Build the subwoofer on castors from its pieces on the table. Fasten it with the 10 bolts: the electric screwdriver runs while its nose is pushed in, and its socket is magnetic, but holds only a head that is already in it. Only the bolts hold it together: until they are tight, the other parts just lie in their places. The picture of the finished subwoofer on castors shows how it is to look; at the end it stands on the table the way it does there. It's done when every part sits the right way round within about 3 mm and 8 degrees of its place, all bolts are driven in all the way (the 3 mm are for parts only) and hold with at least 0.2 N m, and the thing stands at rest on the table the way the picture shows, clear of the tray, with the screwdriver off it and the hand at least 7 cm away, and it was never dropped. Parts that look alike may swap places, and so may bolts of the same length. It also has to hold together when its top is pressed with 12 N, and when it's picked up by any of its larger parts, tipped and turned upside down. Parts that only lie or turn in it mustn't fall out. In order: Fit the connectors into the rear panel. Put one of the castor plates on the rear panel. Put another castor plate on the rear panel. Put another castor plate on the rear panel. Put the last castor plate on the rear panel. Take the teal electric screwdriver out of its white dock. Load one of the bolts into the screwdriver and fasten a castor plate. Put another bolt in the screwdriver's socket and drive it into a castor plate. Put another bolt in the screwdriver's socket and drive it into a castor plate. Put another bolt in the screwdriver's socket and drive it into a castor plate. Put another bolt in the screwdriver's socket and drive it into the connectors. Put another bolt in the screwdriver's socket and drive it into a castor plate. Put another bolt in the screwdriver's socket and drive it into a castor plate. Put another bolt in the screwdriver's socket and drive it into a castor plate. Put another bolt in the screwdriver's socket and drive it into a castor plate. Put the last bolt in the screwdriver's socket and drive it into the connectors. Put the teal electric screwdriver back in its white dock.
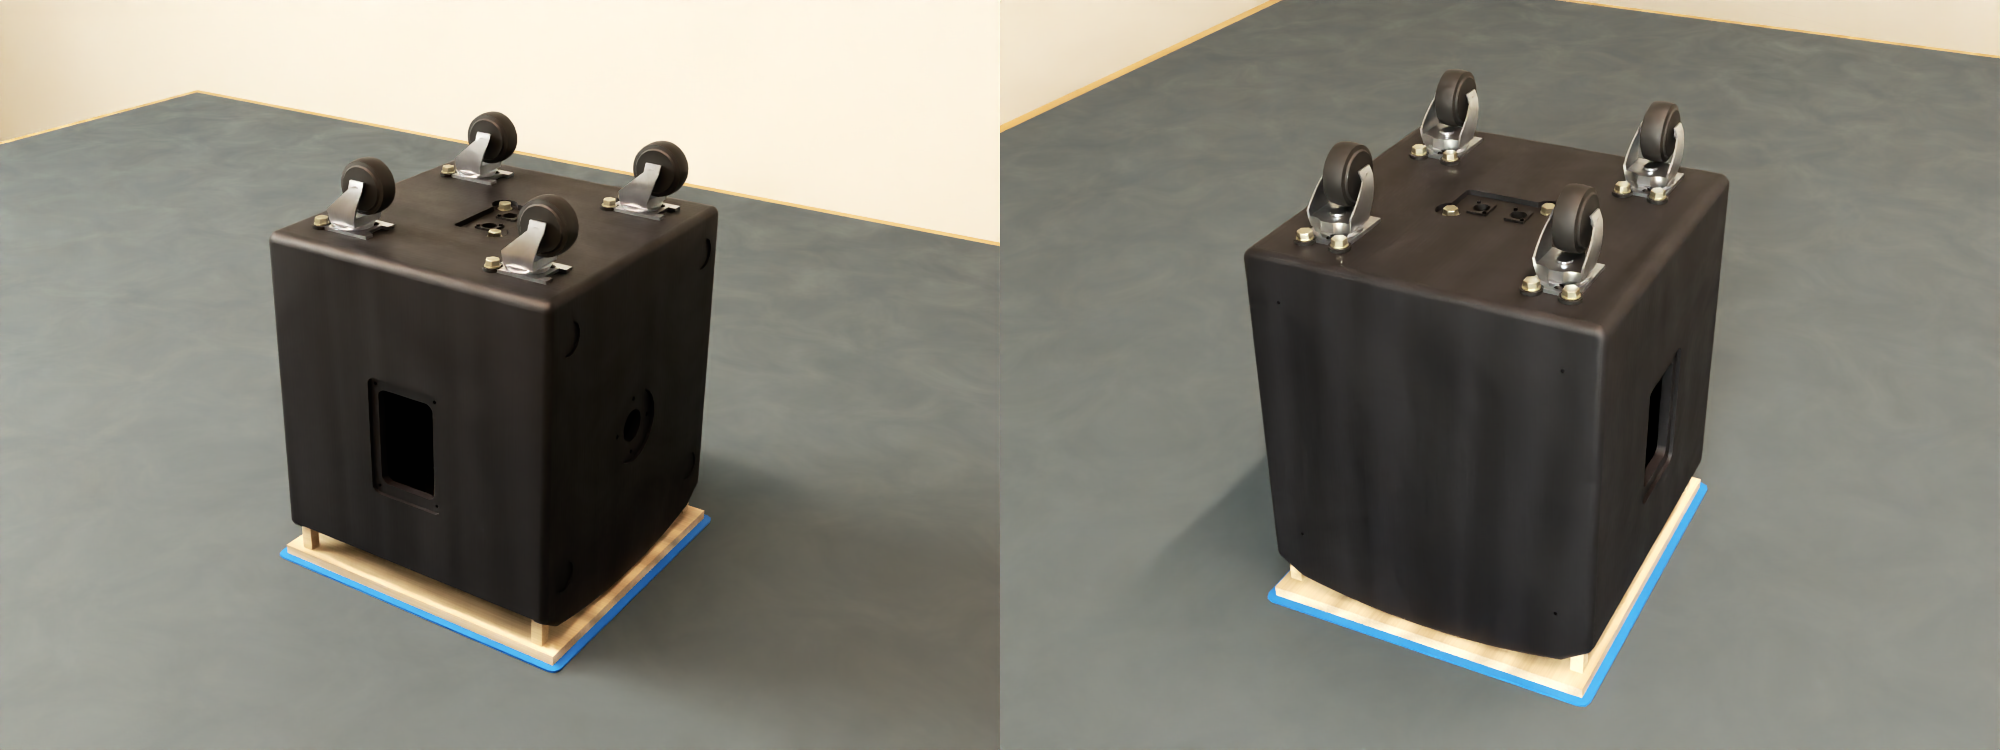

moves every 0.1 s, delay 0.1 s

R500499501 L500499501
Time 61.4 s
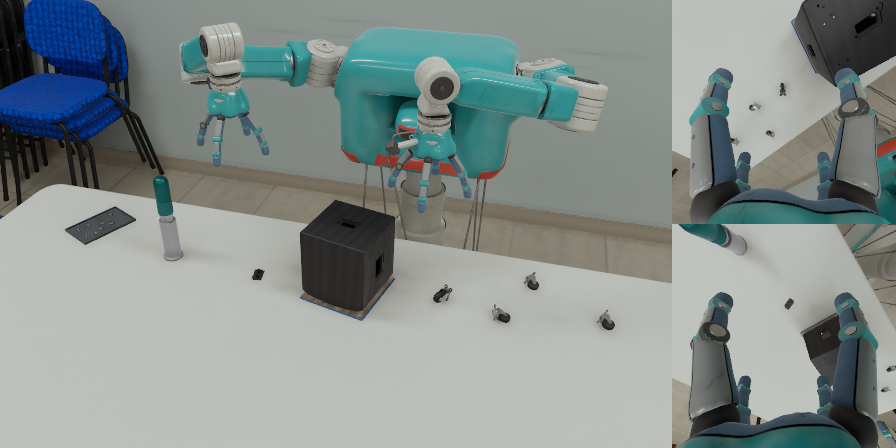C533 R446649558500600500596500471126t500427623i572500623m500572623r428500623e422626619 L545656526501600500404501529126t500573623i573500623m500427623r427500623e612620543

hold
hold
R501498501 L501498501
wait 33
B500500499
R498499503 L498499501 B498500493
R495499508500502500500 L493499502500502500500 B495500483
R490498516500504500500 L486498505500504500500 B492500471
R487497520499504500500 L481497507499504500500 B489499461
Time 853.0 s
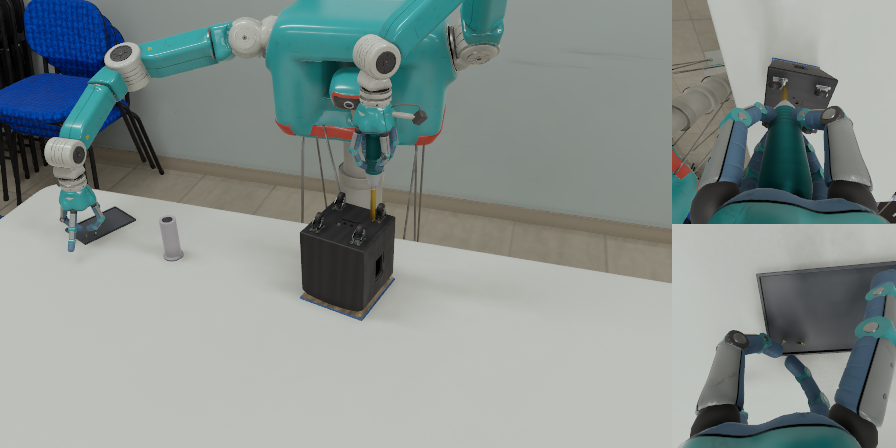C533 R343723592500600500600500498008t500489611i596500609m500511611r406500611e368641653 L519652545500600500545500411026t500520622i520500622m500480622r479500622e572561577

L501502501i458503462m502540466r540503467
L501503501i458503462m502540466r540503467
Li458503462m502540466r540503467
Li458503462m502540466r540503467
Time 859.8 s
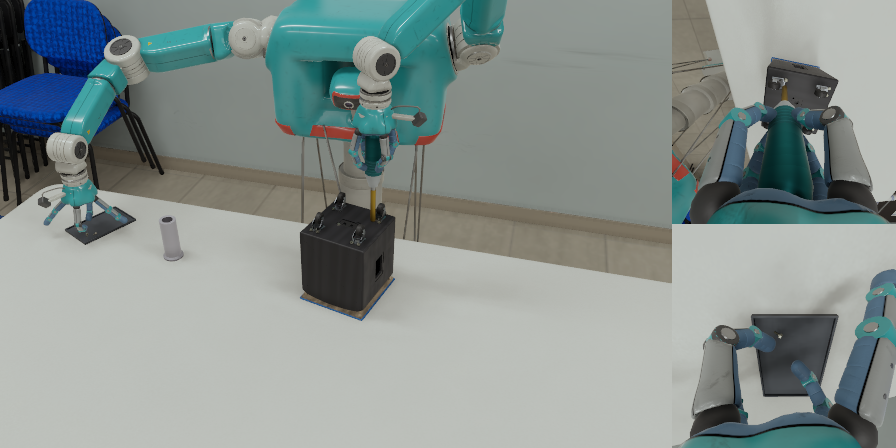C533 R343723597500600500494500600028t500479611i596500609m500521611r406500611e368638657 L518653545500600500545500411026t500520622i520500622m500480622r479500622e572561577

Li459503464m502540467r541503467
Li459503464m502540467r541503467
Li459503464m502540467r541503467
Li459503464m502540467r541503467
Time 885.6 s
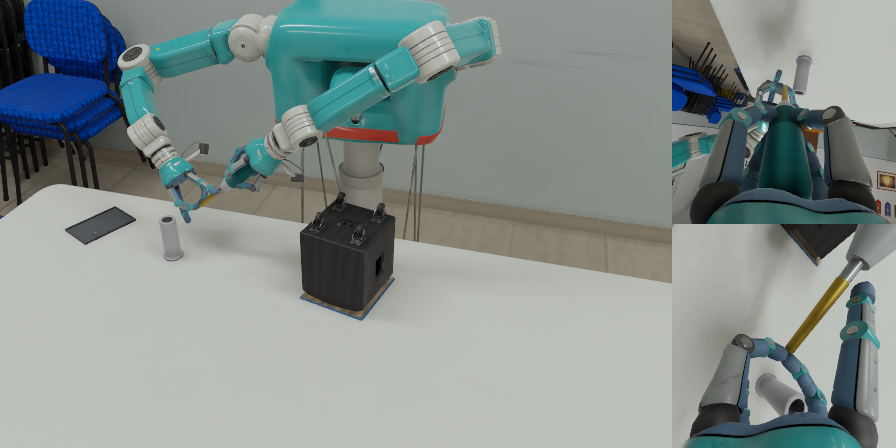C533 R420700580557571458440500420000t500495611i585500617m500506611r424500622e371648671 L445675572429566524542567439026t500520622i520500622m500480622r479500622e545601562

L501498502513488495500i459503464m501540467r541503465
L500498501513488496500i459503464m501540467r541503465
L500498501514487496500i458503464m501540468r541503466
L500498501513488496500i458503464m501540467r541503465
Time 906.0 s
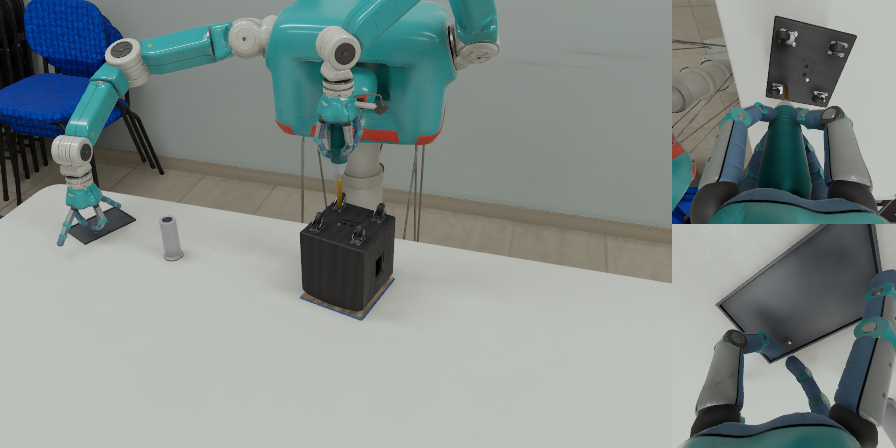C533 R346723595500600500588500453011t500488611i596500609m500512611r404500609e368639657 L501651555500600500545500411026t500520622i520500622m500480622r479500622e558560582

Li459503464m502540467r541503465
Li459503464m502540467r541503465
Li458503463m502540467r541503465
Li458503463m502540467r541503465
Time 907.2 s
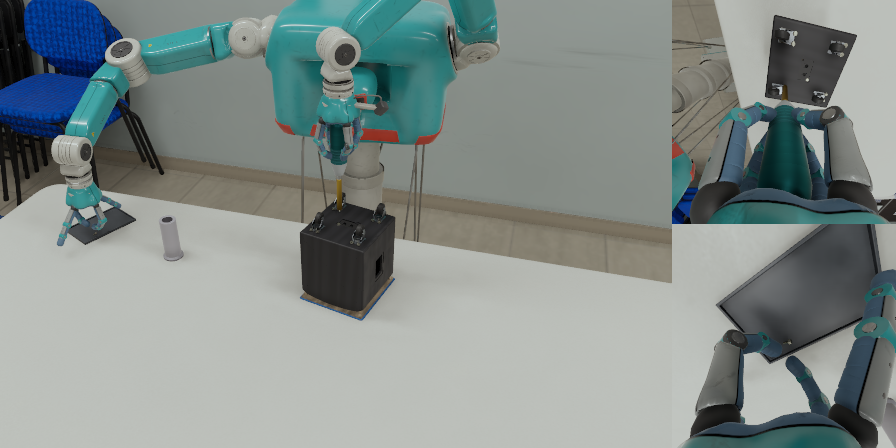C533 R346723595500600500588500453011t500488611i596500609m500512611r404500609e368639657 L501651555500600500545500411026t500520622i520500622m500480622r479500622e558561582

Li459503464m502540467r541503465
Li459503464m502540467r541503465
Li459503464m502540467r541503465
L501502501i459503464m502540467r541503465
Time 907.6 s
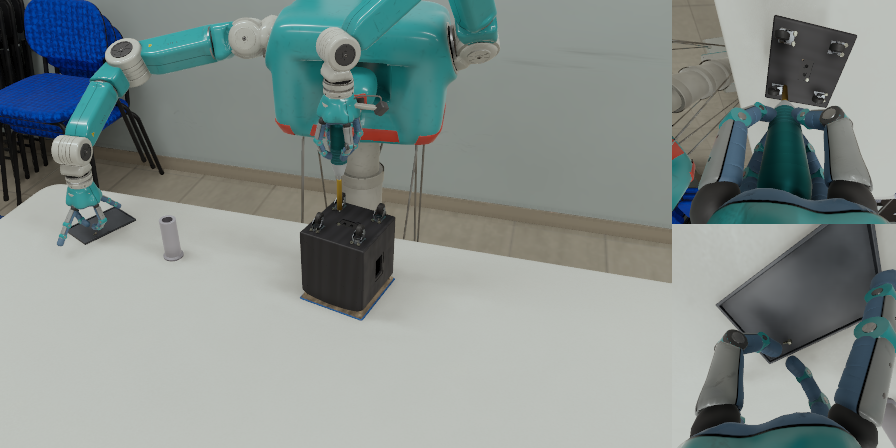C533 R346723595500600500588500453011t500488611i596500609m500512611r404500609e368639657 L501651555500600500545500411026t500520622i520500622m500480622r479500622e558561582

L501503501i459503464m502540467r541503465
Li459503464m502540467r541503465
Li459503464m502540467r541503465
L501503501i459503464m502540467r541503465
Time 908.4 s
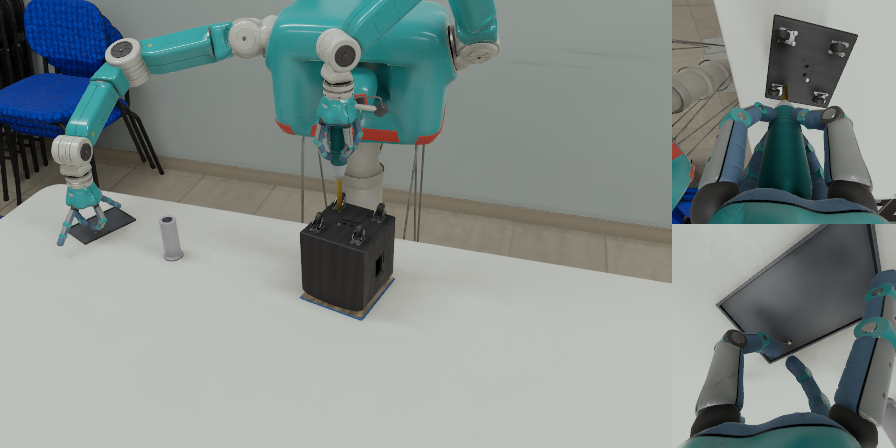C533 R346723595500600500588500453011t500488611i596500609m500512611r404500609e368639657 L501652555500600500545500411026t500520622i520500622m500480622r479500622e557561581

Li459503464m502540467r541503465
Li459503464m502540467r541503465
L501503500i459503464m502540467r541503465
Li459503464m502540467r541503465
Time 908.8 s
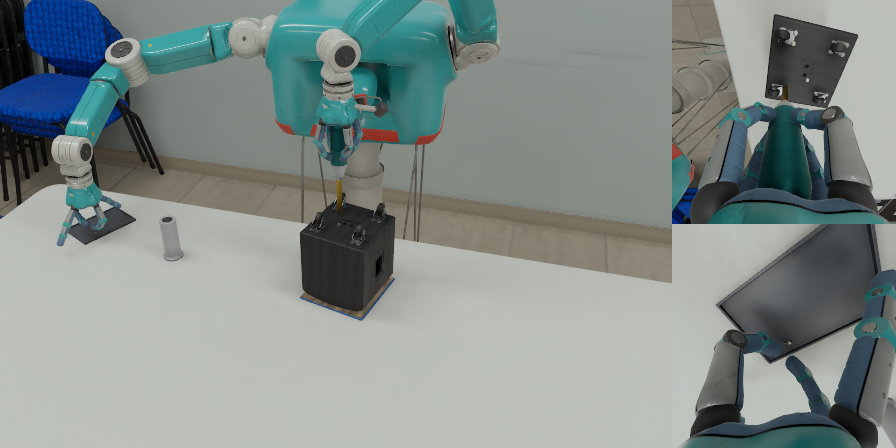C533 R346723595500600500588500453011t500488611i596500609m500512611r404500609e368639657 L501652555500600500545500411026t500520622i520500622m500480622r479500622e557561581

Rt500498500m500503500 Li459503464m502540467r541503465
R500499501500503500500t500492500m500509500 L501503501i459503464m502540467r541503465
R500499502500506500500t500492500 Li459503464m502540467r541503465
R500500504500510500500 Li459503464m502540467r541503465
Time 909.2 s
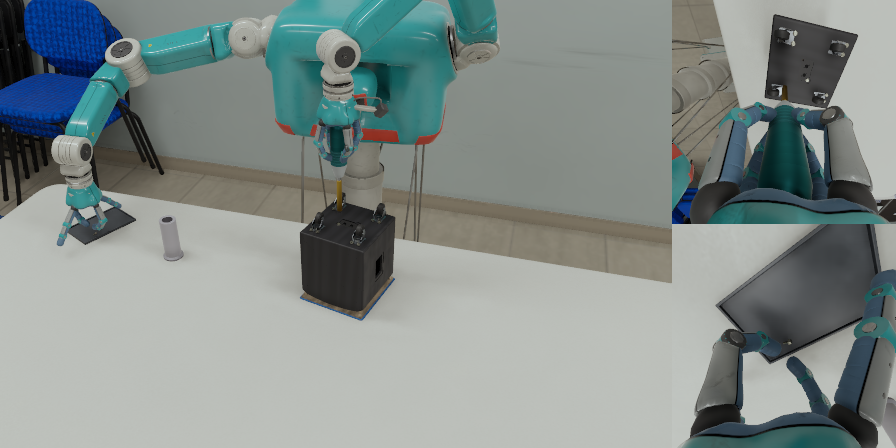C533 R346723595500600500587500451020t500483611i596500609m500517611r404500609e368639657 L501652555500600500545500411026t500520622i520500622m500480622r479500622e557561581

R500501504500513500500 L501503501i459503464m502540467r541503465
R500501504500513500500m500501500 Li459503464m502540467r541503465
R500500502500510500500 Li459503464m502540467r541503465
R500499501500506500500 L501503501i459503464m502540467r541503465
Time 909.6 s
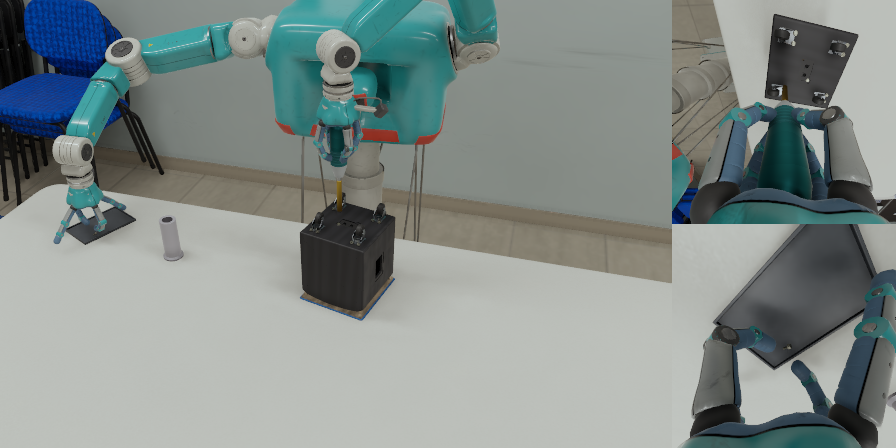C533 R346724597500600500577500436028t500479611i596500609m500521611r404500609e368639658 L501652555500600500545500411026t500520622i520500622m500480622r479500622e557561581

Li459503464m502540467r541503465
L501503501t500471480i459503464m502540467r541503465
Li459503464m502540467r541503465
L501503501t500470479i459503464m502540467r541503465
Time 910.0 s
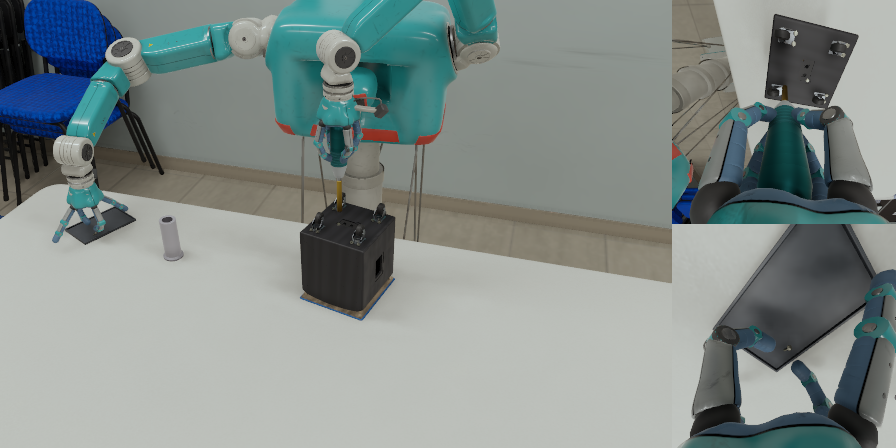C533 R346724597500600500575500434028t500479611i596500609m500521611r404500609e368639658 L501652555500600500546500411026t500520622i520500622m500480622r479500622e557561581

Li459503464m502540467r541503465
Li459503464m502540467r541503465
Lt500470480i459503464m502540467r541503465
R500499500 Li459503464m502540467r541503465
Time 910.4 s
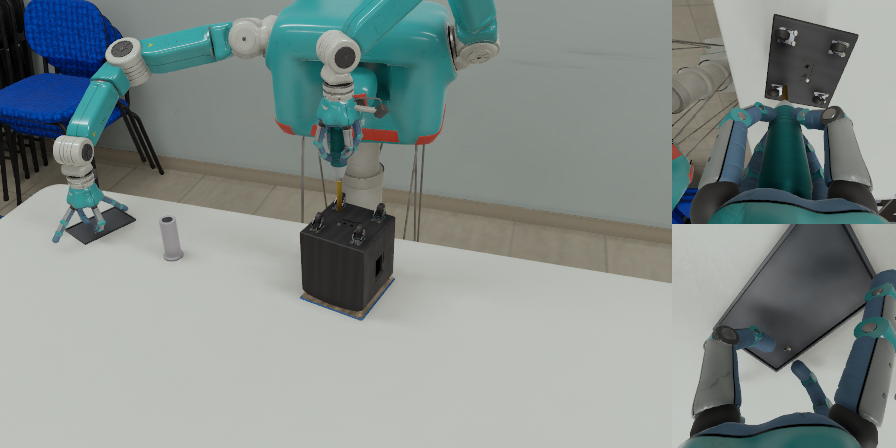C533 R346724597500600500575500434028t500479611i596500609m500521611r404500609e368639658 L501653555500600500545500411026t500520622i520500622m500480622r479500622e557561581

R500502500 Li459503464m502540467r541503465
R500504500 Li459503464m502540467r541503465
R500505500 Li459503464m502540467r541503465
R499504501 Li459503464m502540467r541503465
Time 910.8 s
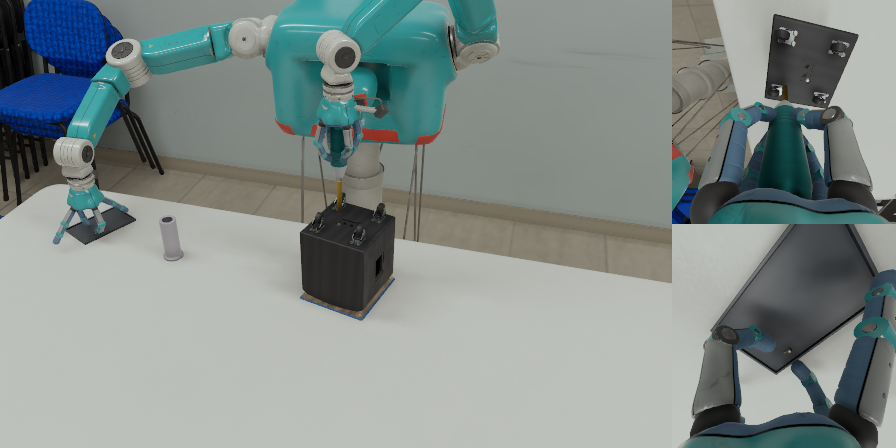C533 R346726597500600500575500434028t500479611i596500609m500521611r404500609e368641658 L501653555500600500545500411026t500520622i520500622m500480622r479500622e557561581

R499503502 Li459503464m502540467r541503465
R498502503 L501503501i459503464m502540467r541503465
R497500504 Li459503464m502540467r541503465
R496499504 Li459503464m502540467r541503465
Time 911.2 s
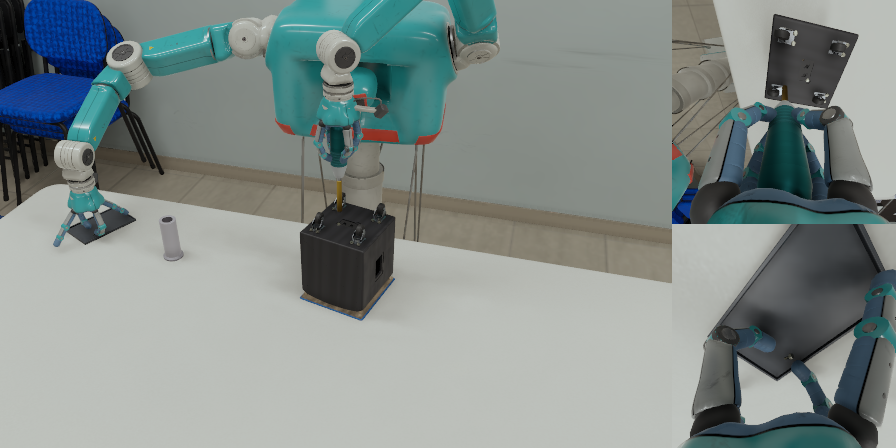C533 R345728598500600500575500434028t500479611i596500609m500521611r404500609e368641658 L501653555500600500545500411026t500520622i520500622m500480622r479500622e557561581

R496498504 Li459503464m502540467r541503465
R497499503 Li459503465m502540467r541503466
R498499502 Li459503464m502540467r541503465
Li459503464m502540467r541503465
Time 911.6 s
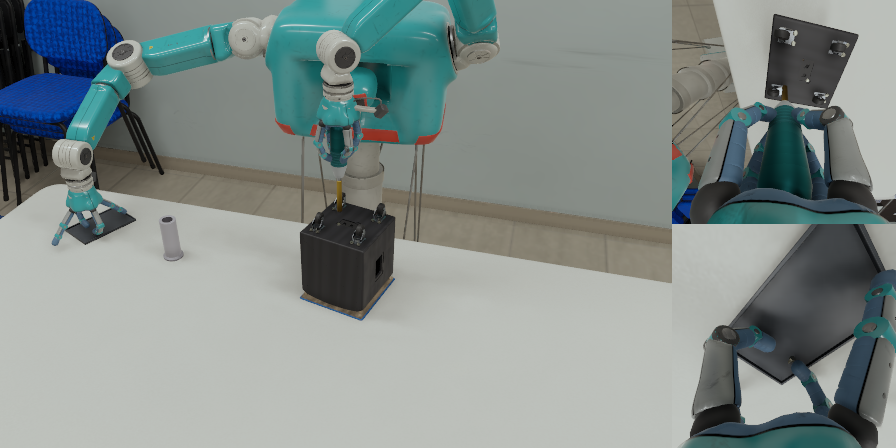C533 R344728599500600500575500434028t500479611i596500609m500521611r404500609e368641658 L501653555500600500545500411026t500520622i520500622m500480622r479500622e557561581

Li459503464m502540467r541503465
Li459503465m502540467r541503466
Li459503465m502540467r541503466
Li459503465m502540467r541503466
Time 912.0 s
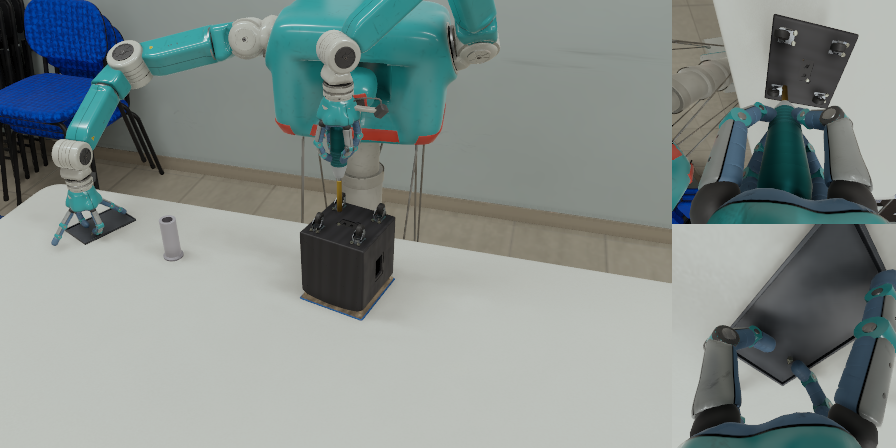C533 R344728599500600500575500434028t500479611i596500609m500521611r404500609e368641658 L501653555500600500545500411026t500520622i520500622m500480622r479500622e557561581

Li459503465m502540467r541503466
R500498500 Li459503465m502540467r541503466
R500497500 Li459503465m502540467r541503466
R500494500 Li459503465m502540467r541503466
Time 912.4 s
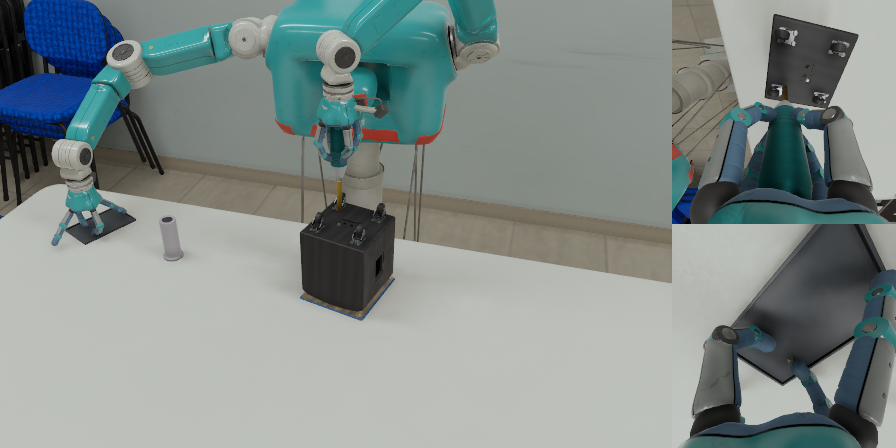C533 R343728599500600500575500434028t500479611i596500609m500521611r404500609e368641658 L501653555500600500545500411026t500520622i520500622m500480622r479500622e557561581

R500491500 Li459503465m502540467r541503466
R501488500 Li459503465m502540467r541503466
R501488499 Li459503464m502540466r541503465
R501490499 Li459503464m502540466r541503465
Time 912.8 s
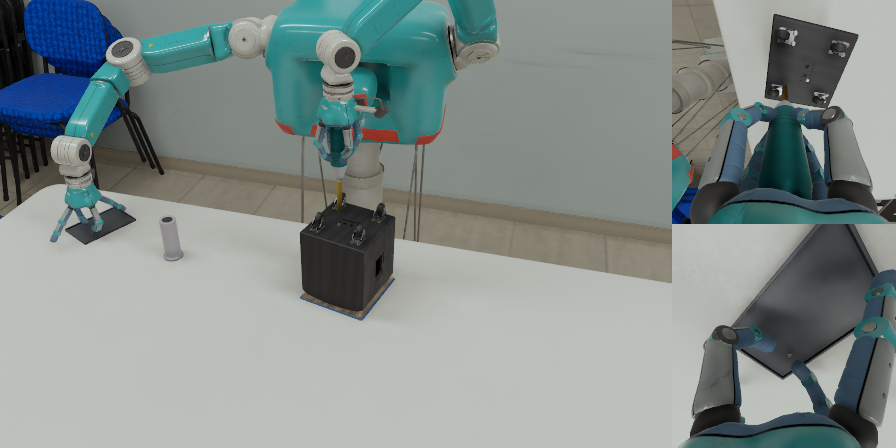C533 R344724599500600500575500434028t500479611i596500609m500521611r404500609e368638659 L501653555500600500545500411026t500520622i520500622m500480622r479500622e557561581

R500493499 Li459503465m502540467r541503466
Li459503464m502540467r541503465
Li459503464m502540467r541503465
Li459503464m502540467r541503465
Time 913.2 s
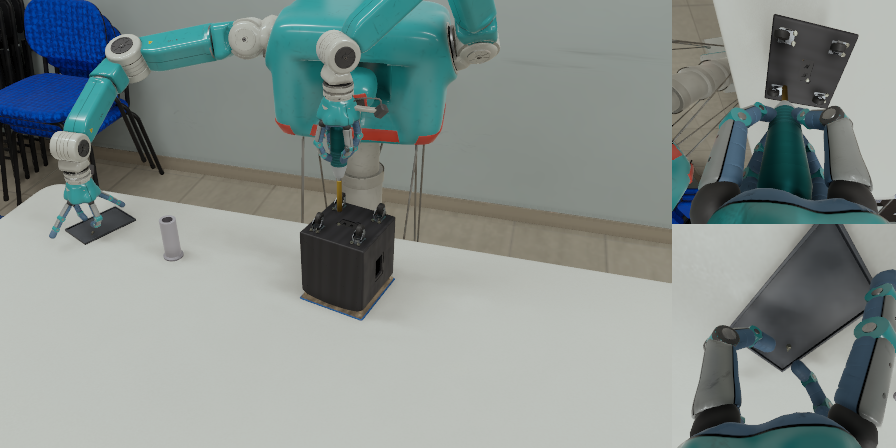C533 R344723599500600500575500434028t500479611i596500609m500521611r404500609e368637659 L501653555500600500545500411026t500520622i520500622m500480622r479500622e557561581

Li459503464m502540467r541503465
Li459503465m502540467r541503466
Li459503465m502540467r541503466
Li459503464m502540467r541503465
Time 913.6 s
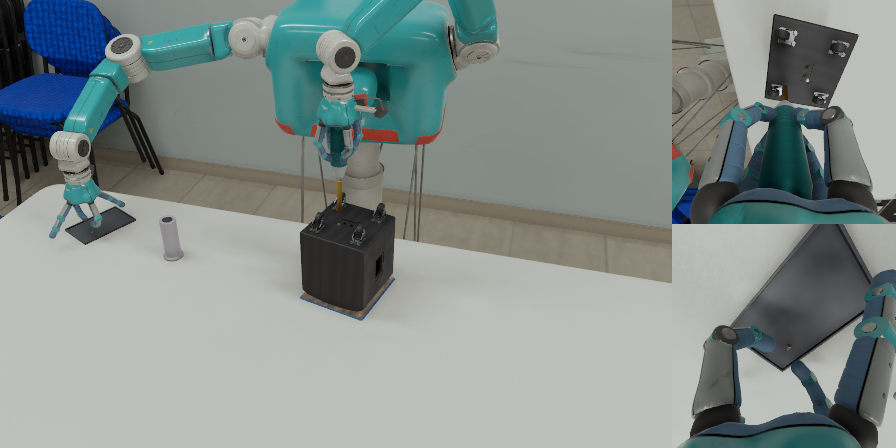C533 R344723599500600500575500434028t500479611i596500609m500521611r404500609e368638659 L501653555500600500545500411026t500520622i520500622m500480622r479500622e557561581

Li459503464m502540467r541503465
Li459503465m502540467r541503466
Li459503465m502540467r541503466
Li459503465m502540467r541503466
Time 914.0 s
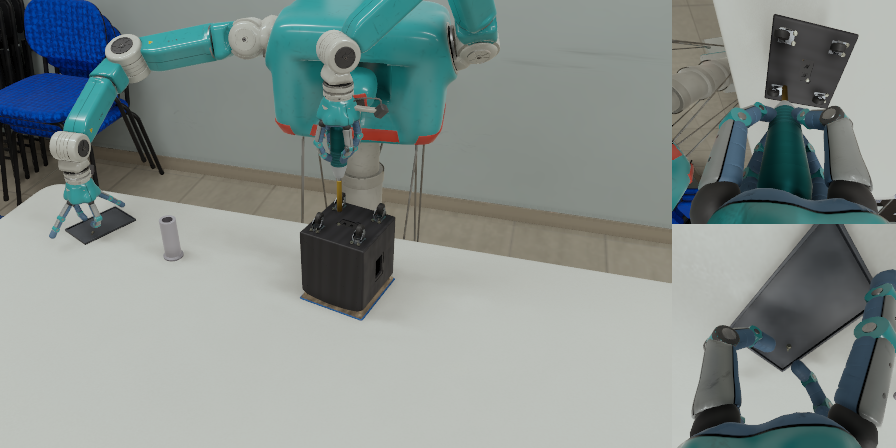C533 R344723599500600500575500434028t500479611i596500609m500521611r404500609e368638659 L501653555500600500545500411026t500520622i520500622m500480622r479500622e557561581

Li459503464m502540467r541503465
Li459503464m502540467r541503465
Li459503465m502540467r541503466
Li459503465m502540467r541503466
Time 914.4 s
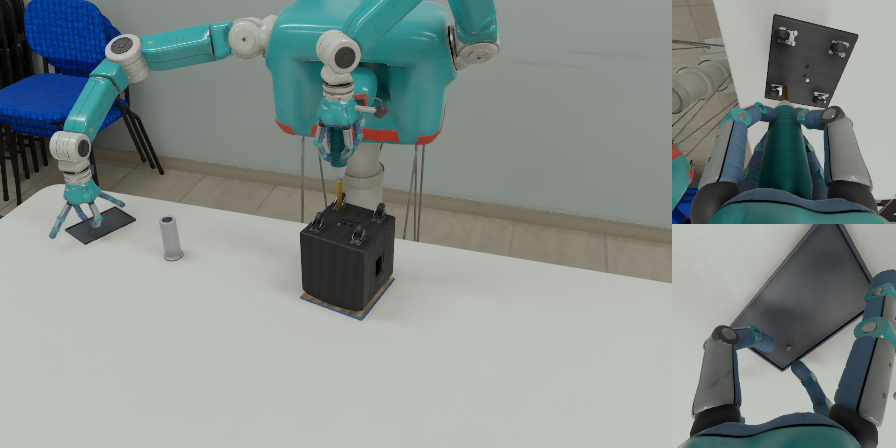C533 R344723599500600500575500434028t500479611i596500609m500521611r404500609e368638659 L501653555500600500545500411026t500520622i520500622m500480622r479500622e557561581

Li459503465m502540467r541503466
Li459503465m502540467r541503466
Li459503465m502540467r541503466
Rt500503500m500498500 Li459503465m502540467r541503466
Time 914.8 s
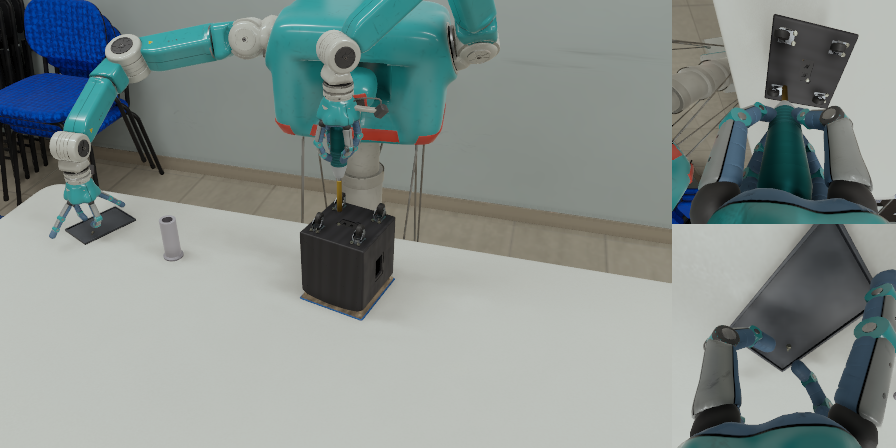C533 R344723599500600500575500434028t500479611i596500609m500521611r404500609e368638659 L501653555500600500545500411026t500520622i520500622m500480622r479500622e557561581

R501498499500496500500t500505500m500495500 Li459503465m502540467r541503466
R501498499500490500500t500505500 Li459503465m502540467r541503466
R501499497500481500500t500504500m500495500 Li459503465m502540467r541503466
R502500495500472500500t500504500m500495500 Li459503465m502540467r541503466
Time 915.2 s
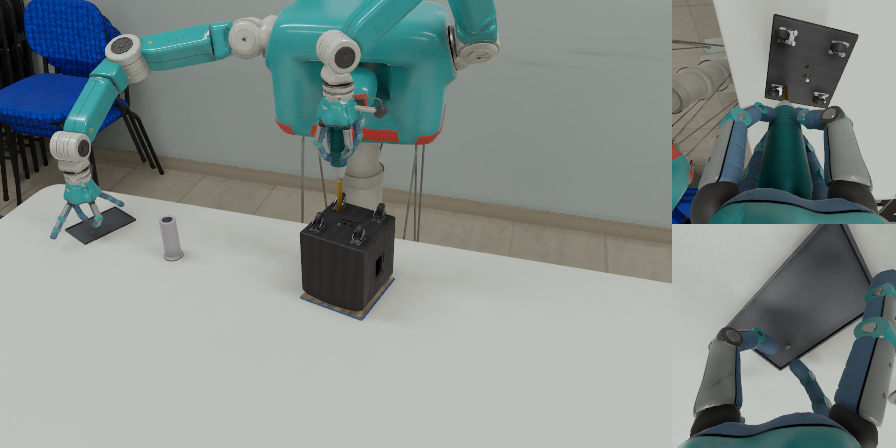C533 R344722598500600500581500442019t500484611i596500609m500517611r404500609e368638659 L501653555500600500545500411026t500520622i520500622m500480622r479500622e557561581

R502500495500468500500t500501499m500497499 Li459503465m502540467r541503466
R502499495500468500500t500504497i497500502m500493496r503500503 Li459503465m502540467r541503466
R502499496500474500500t500506496i495500504m500490493r505500504 Li459503465m502540467r541503466
R501499497500483500500t500507496i495500504m500490493r505500504 Li459503465m502540467r541503466
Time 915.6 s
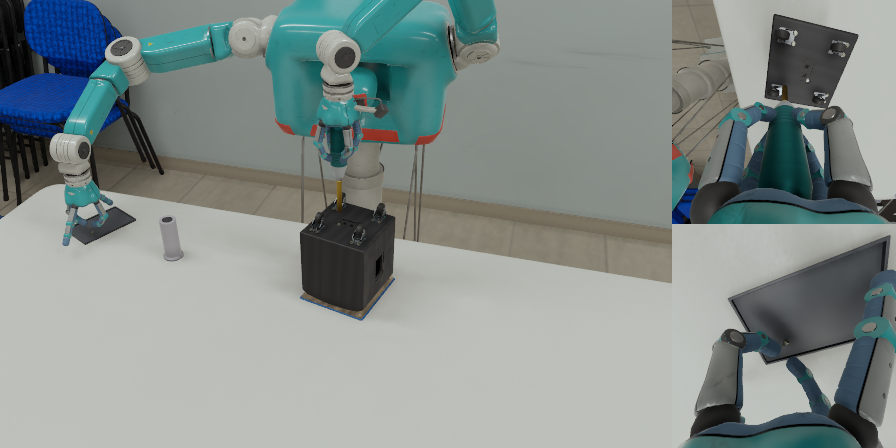C533 R345723596500600500599500484009t500488609i594500610m500511609r405500610e368639657 L501653555500600500545500411026t500520622i520500622m500480622r479500622e557561581

R500499499500491500500i495500504m500493496r505500504 Li459503465m502540467r541503466
Rt500496504i505500496m500507506r496500496 Li459503465m502540467r541503466
Rm500508506 Li459503465m502540467r541503466
Ri505500496m500507505r495500496 Li459503465m502540467r541503466
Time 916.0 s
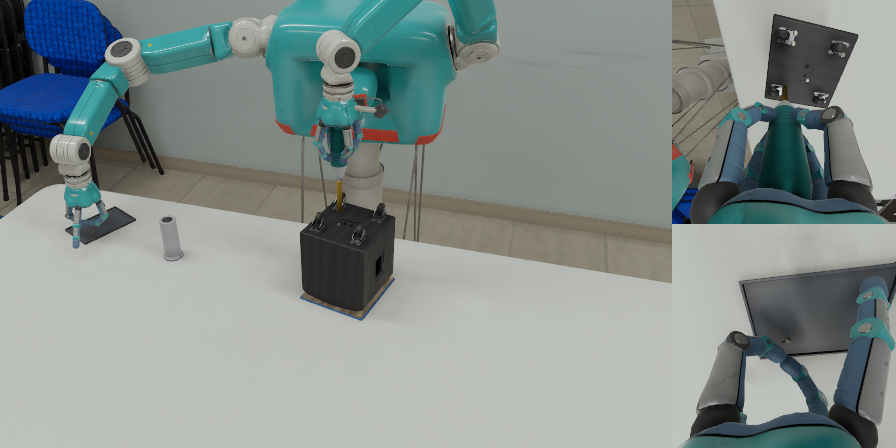C533 R345723595500600500600500496003t500491609i593500611m500507608r408500612e368639657 L501653555500600500545500411026t500520622i520500622m500480622r479500622e557561581

Li459503465m502540467r541503466
Li459503465m502540467r541503466
Li459503465m502540467r541503466
Li459503465m502540467r541503466
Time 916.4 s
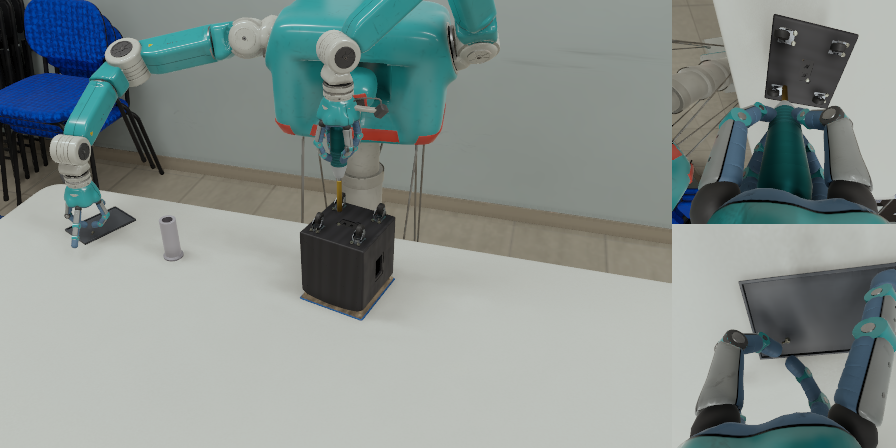C533 R345723595500600500600500496010t500488611i596500609m500512611r404500608e368639657 L501653555500600500545500411026t500520622i520500622m500480622r479500622e557561581

Li459503465m502540467r541503466
Li459503465m502540467r541503466
Li459503465m502540467r541503466
Li459503465m502540467r541503466
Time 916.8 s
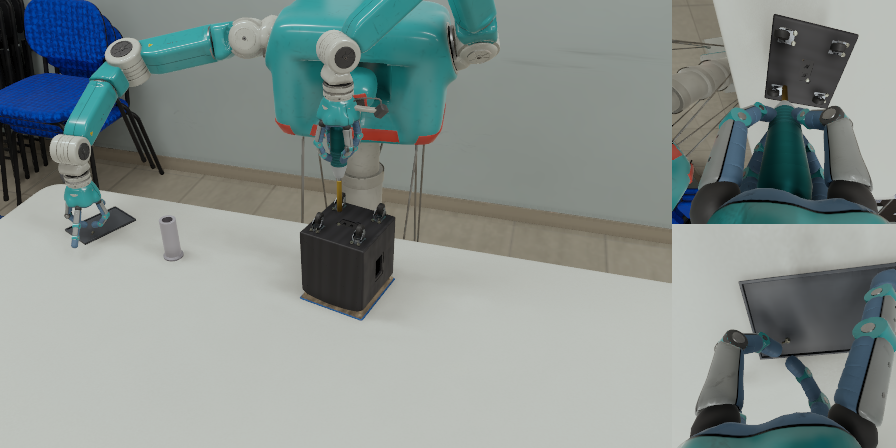C533 R345723595500600500600500496010t500488611i596500609m500512611r404500609e368639657 L501653555500600500545500411026t500520622i520500622m500480622r479500622e557561581

Li459503465m502540467r541503466
Li459503465m502540467r541503466
Li459503465m502540467r541503466
Li459503465m502540467r541503466
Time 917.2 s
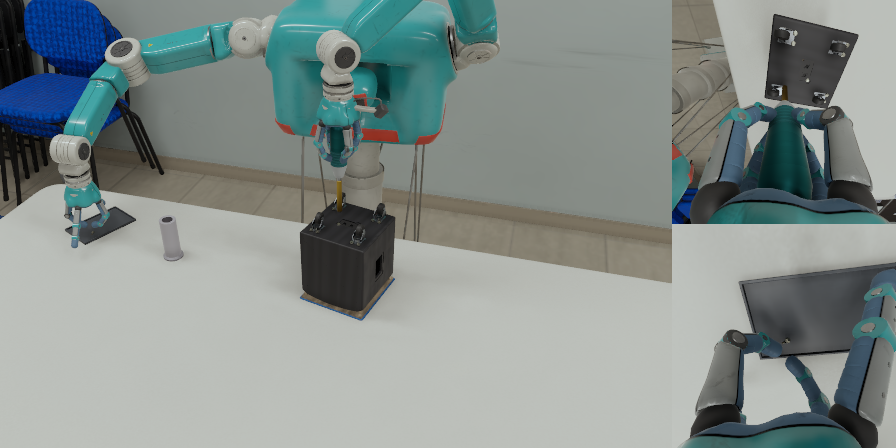C533 R345723595500600500600500496010t500488611i596500609m500512611r404500609e368639657 L501653555500600500545500411026t500520622i520500622m500480622r479500622e557561581

Li459503465m502540467r541503466
Li459503465m502540467r541503466
Li459503465m502540467r541503466
R500499500 Li459503465m502540467r541503466
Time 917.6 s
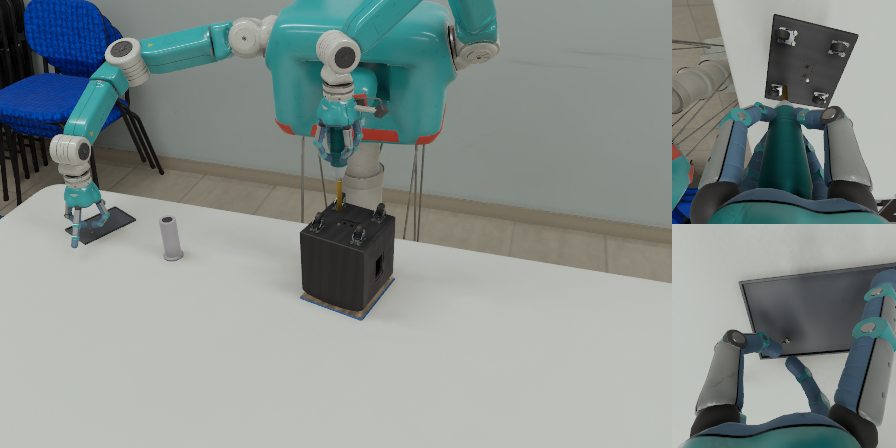C533 R345723595500600500600500496010t500488611i596500609m500512611r404500609e368639657 L501653555500600500545500411026t500520622i520500622m500480622r479500622e557561581

R500501500 Li459503465m502540467r541503466
R500503500500501500500 Li459503465m502540467r541503466
R500504500 Li459503465m502540467r541503466
R500504500500501501500 Li459503465m502540467r541503466
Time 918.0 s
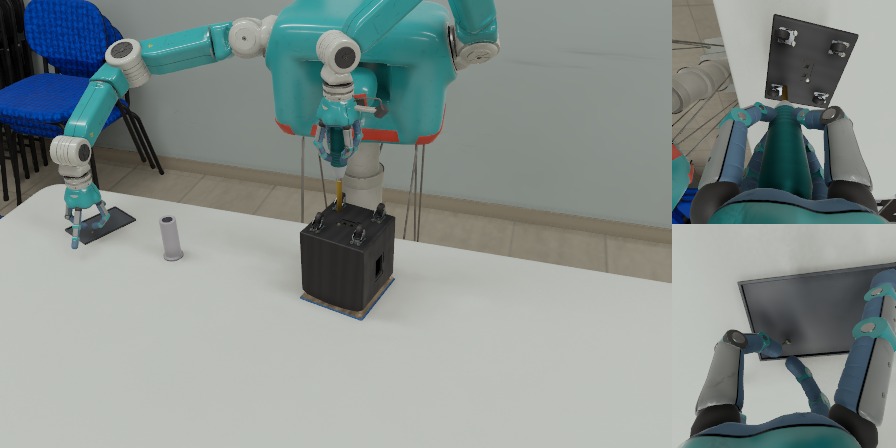C533 R345725595500600500600500495010t500488611i596500609m500512611r404500609e368640656 L501653555500600500545500411026t500520622i520500622m500480622r479500622e557561581

R500504500500501501500 Li459503465m502540467r541503466
R500504500500501500500 Li459503465m502540467r541503466
R500504500 Li459503465m502540467r541503466
R500504500 Li459503465m502540467r541503466
